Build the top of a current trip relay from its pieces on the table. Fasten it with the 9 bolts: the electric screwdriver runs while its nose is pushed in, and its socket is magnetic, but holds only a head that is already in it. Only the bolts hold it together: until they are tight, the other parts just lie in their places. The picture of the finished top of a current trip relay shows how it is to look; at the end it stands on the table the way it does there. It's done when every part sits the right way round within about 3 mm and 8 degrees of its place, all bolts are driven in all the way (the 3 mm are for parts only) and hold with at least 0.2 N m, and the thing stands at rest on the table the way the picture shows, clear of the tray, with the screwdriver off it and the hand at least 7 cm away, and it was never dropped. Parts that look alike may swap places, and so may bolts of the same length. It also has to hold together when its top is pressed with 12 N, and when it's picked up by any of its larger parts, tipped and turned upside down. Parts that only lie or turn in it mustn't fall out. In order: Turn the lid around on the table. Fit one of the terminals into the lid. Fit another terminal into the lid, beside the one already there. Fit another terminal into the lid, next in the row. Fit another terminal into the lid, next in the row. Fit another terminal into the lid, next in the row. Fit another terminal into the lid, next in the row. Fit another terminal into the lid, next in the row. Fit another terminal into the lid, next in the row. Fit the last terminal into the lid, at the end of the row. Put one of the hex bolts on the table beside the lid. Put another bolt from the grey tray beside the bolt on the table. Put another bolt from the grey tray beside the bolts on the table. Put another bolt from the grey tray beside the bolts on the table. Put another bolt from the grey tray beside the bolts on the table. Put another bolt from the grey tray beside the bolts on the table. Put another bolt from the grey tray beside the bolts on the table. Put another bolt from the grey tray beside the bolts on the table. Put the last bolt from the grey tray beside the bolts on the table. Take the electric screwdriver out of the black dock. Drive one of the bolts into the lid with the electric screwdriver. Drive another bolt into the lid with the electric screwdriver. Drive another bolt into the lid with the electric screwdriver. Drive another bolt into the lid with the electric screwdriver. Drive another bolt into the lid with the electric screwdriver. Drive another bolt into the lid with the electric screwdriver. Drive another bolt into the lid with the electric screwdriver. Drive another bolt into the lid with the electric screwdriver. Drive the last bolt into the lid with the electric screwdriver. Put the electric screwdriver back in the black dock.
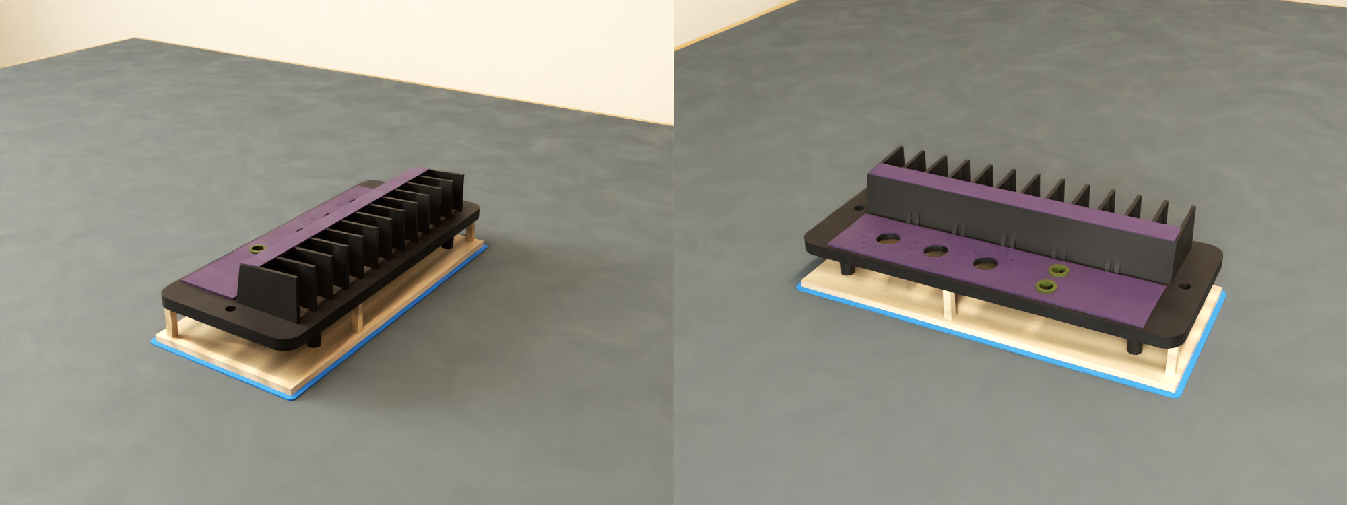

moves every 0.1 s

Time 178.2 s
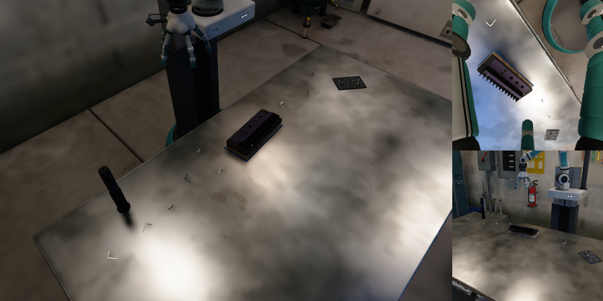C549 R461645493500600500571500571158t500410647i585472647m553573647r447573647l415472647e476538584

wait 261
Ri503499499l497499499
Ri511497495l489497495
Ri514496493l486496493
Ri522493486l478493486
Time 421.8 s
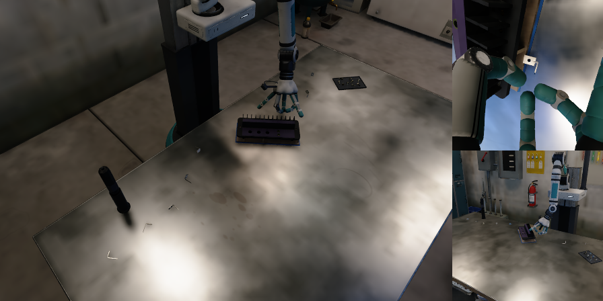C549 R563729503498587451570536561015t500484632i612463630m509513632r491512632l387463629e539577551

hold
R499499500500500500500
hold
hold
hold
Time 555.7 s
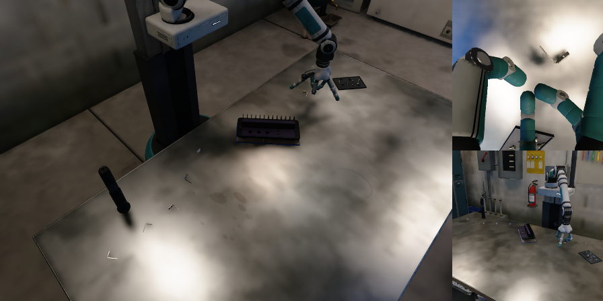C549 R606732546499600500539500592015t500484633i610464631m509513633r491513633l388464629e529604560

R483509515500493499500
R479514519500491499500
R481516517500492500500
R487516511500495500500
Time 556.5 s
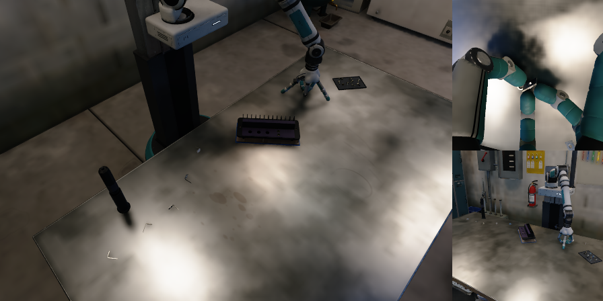C549 R598741553500600500527500596015t500484633i610464631m509513633r491513633l388464629e529603563

Rt500501500i502499498m500499500r500499500
Rt500504500m498497500r502497500
Rt500505500m497496500r503496500
Rt500505500m497496500r503496500
Rt500505500m497496500r503496500
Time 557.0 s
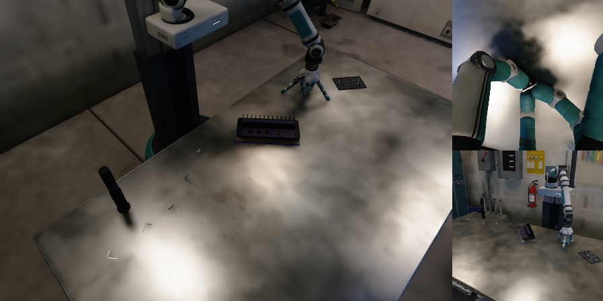C549 R598741553500600500527500596007t500488633i611464631m507510633r493509633l388464629e529603563

Rt500505500m497496500r503496500
Rt500505500m496495500r504495500
Rt500501500m495495501r505495501
Rt500502498m497498497r503498497l501500501
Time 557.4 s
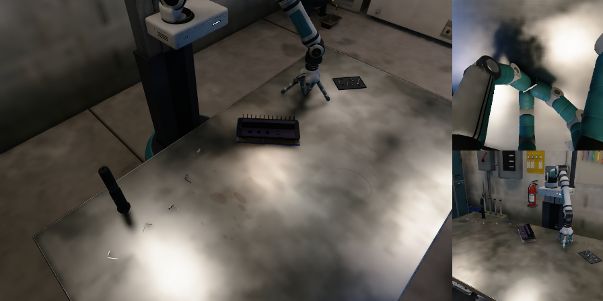C549 R598741553500600500527500596001t500492634i611464631m506507635r494506635l388464629e529603563

Rt500504495i498501501m496497494r503498494l505502504
Ri495502505r502499495l506502505
Rt500505497i493502506m497496496r503497497l506502505
R498498500i494502505l506502505
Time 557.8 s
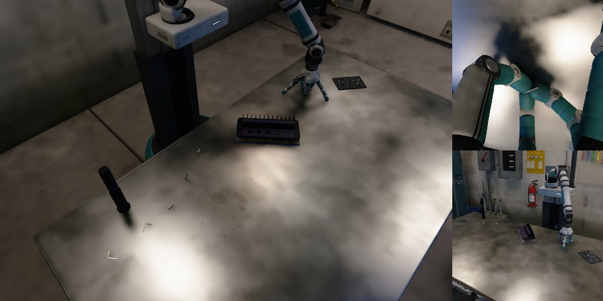C549 R598741553500600500527500596000t500493632i606466635m505507633r495506632l393465634e529603563

R498497500i495502504l506502505
R498496500i495502504l506502505
R499495500l506502504
R499494501l506502504
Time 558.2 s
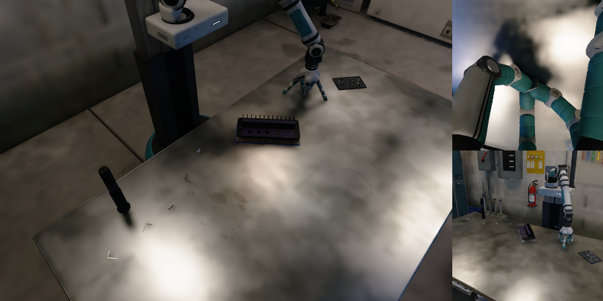C549 R598740553500600500527500596000t500493633i601467639m505506634r495506633l398467639e529602563

R499491501r503496496
R499489501i499500501l505501503
R499491500
Rl504501502
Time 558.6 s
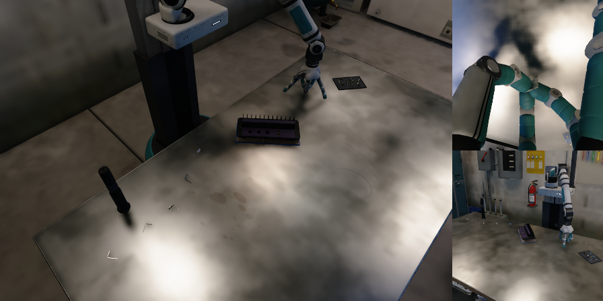C549 R598737553500600500527500596000t500493633i600468640m505506634r495506633l403469642e528600564

hold
Rl502501501
Rm496496495l502501501
Rl503501501
hold
Rt500504498r503497497l502501501
R496495498500501500500t500503498m497496496
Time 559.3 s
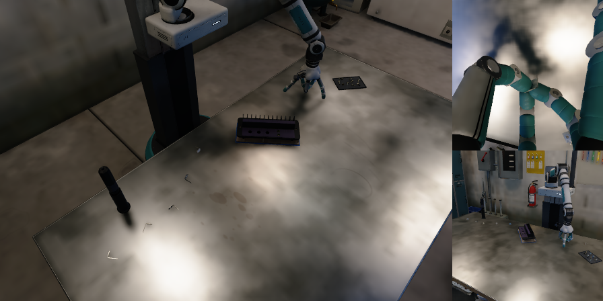C549 R598737553500600500527500596000t500493633i600468640m505506633r495506633l410471645e528600563

R493490494501503500500i501499499l498499499
R489481488501506500500i502499498l496499498
R483474482501509500500i503499498m497497497r503498498l495498497
R479467478501512500500t500502499i502500499l494498497
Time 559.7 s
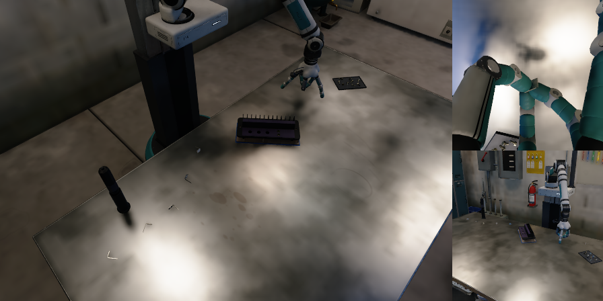C549 R593728547500600501537499593000t500493633i602467638m505506633r495506633l406470643e525592561

R476466477501514501500l495498497
R473472475501514501500i502499498m498497498r502498498l496499497
R470481472501514501500i503499497l497499498
R467489467501514501500l497499498
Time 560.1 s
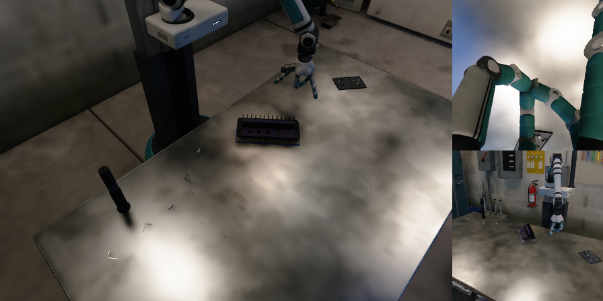C549 R582718536500600503556498583000t500493633i601467639m505506634r495506633l401468640e517580555

R465495463501514501500
R464499462501513501500
R463500463501514501500i505498496l499500499
R462500463500514501500
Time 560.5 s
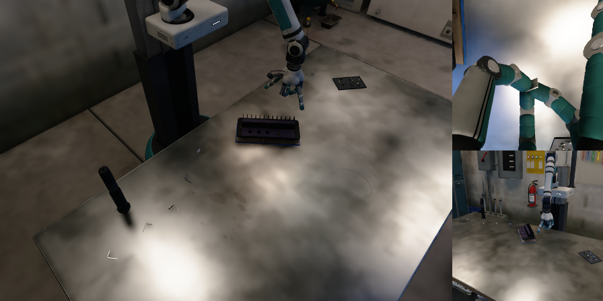C549 R567718520499600505572497570000t500493633i602467639m505506634r495506633l400468639e511575545

R461500463500514501500
R461499464501514501500
R462498465501514501500
R462499465501514501500
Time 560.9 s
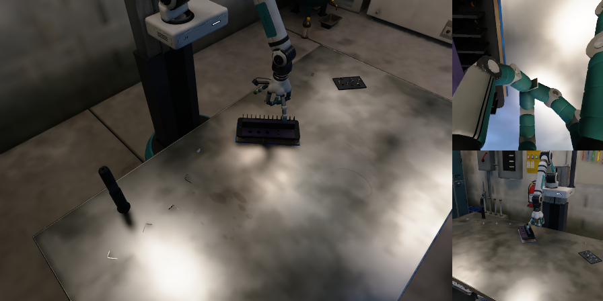C549 R551718504499600506584497554000t500493633i603466637m505506634r495506633l399468638e503573536

R463499464501514501500
R464500464500513501500l499500500
R465500464500513501500
R465502464501514501500
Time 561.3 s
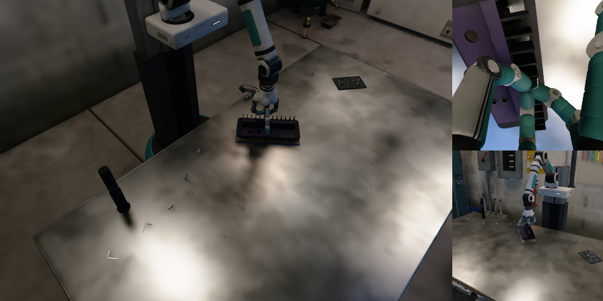C549 R538718490500600507592498538000t500493633i604466637m505506634r495506633l398467638e496573527

R465505463501514501500
R467508467500513501500
R470509473500511500500
R478507480500509500500
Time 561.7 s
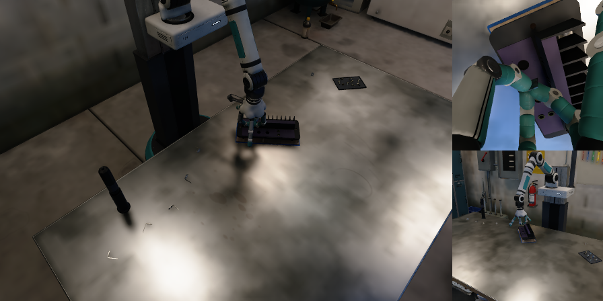C549 R524722475501600509598498518000t500493633i604466637m505506634r495506633l398467638e489576518

R486504486500506501500
R493502493500503501500
hold
R499499501
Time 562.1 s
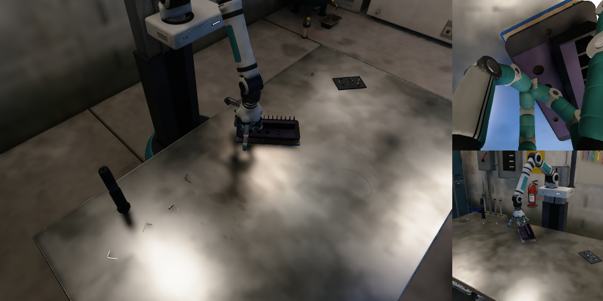C549 R521723472500600509599498514000t500493633i604466637m505506634r495506633l398467638e487577515

hold
hold
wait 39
R499501500
R499505499500501500500
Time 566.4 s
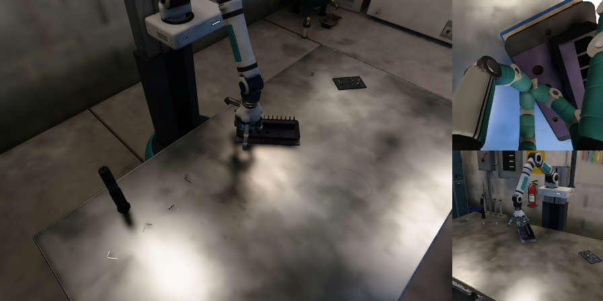C549 R522723472500600509599499514000t500493633i604466637m505506634r495506633l398467638e487577515

R498510497500502500500
R498515496500502500500
R499515497500502500500
R499513498
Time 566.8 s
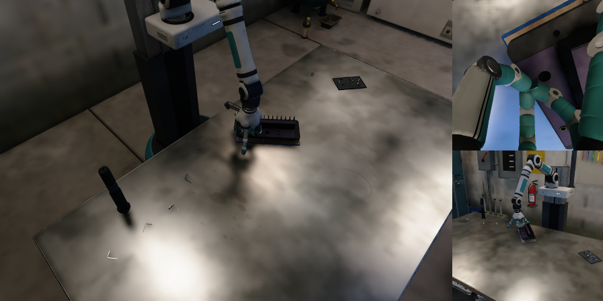C549 R521729471500600509599499511000t500493633i604466637m505506634r495506633l398467638e488582512

R499509499
R499505499
hold
hold
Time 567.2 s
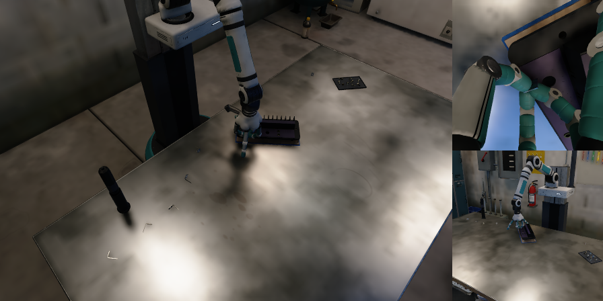C549 R521731470500600509599499511000t500493633i604466637m504506634r495506633l398467638e489584511

hold
hold
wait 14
Rt500503498
hold
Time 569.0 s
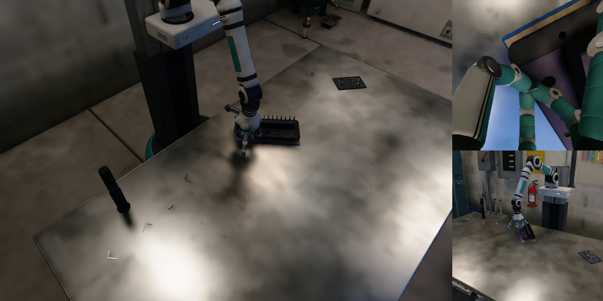C549 R521731470500600509599499511000t500493633i604466637m504506634r495506633l398467638e489584511

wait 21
Rr502499499
hold
hold
R500500501
R500500502
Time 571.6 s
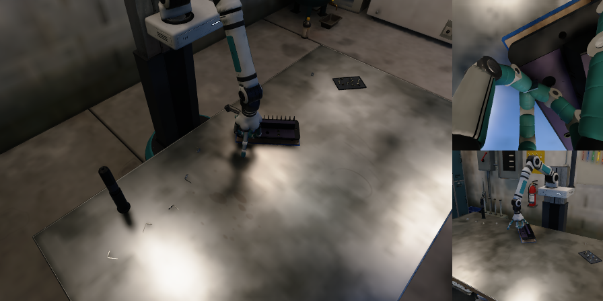C549 R521731470500600509599499511000t500493633i604466637m504506634r495506633l398467638e489584511

R500500503500501499500
hold
hold
hold
hold
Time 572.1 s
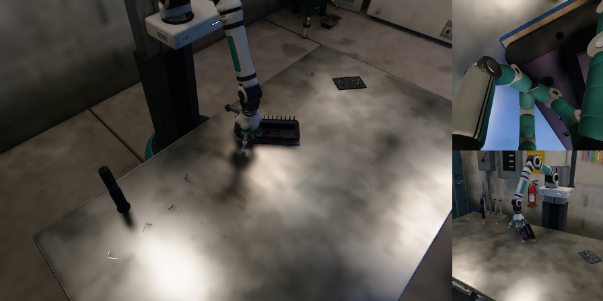C549 R522731471501600509599498510000t500493633i604466637m504506634r495506633l398467638e489584511

hold
Rm499498498
Rt500501499i501500499m499499499r501500499
Rt500499500i501500500m500501500r500501500
hold
Rt500499500m501501500r499501500
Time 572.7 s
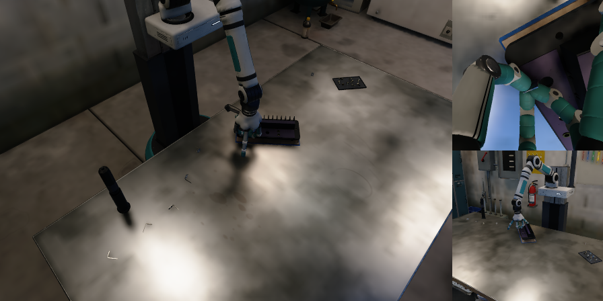C549 R521731471501600509599498510000t500492633i604466637m504507634r495506633l398467638e489584511

Rt500499500r499501500
Rt500497500m502502500r498502500
R500499500t500494500m504504500r497504500l497499498
Rt500494500i505498496l493498495
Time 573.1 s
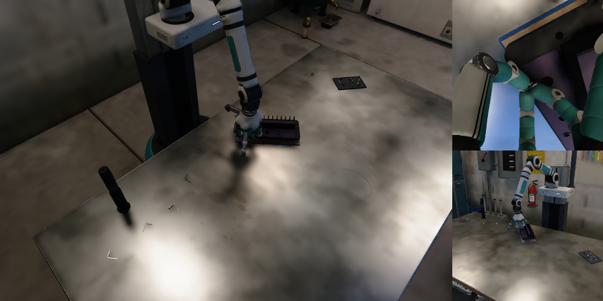C549 R522732471501600509599498510007t500488633i605466636m507509633r493509633l397467637e489584511

Rt500496500i506498495r499503500l492497493
Rt500499500i506498494m500501500r500501500l493497494
Rt500498500i504499496m502502500r498503500l495498495
Rt500497500m502503499r498504500
